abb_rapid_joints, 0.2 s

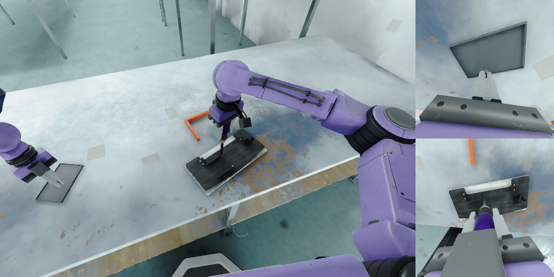R joints 91 37 95 98 -52 -114 69, 512 -115 166, 4 2 -100, 51 -86 1, 37. L joints 129 58 17 82 -26 -79 -111, 467 463 43, -16 -19 -97, 77 -64 0, 2. Torso joints 682. Base. Camera 124 -10 631, 61 -8 -78, -14 -99 0
T_ROB_R: MoveAbsJ [90.5,37.0,95.1,98.1,-52.0,-114.5,68.8], vmax, fine, tool0;
T_ROB_R: g_MoveTo 36.9;
T_ROB_L: MoveAbsJ [128.6,58.4,16.9,82.0,-26.2,-78.9,-111.4], vmax, fine, tool0;
T_ROB_L: g_MoveTo 2.2;
Set_torso [681.5];
Set_base [0.0,0.0,0.0];

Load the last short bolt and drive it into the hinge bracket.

T_ROB_R: MoveAbsJ [89.9,37.1,95.2,98.1,-52.8,-113.8,68.3], vmax, fine, tool0;
T_ROB_R: g_MoveTo 0.7;
T_ROB_L: MoveAbsJ [128.3,58.2,17.1,81.7,-26.0,-79.0,-111.4], vmax, fine, tool0;
T_ROB_L: g_MoveTo 4.8;
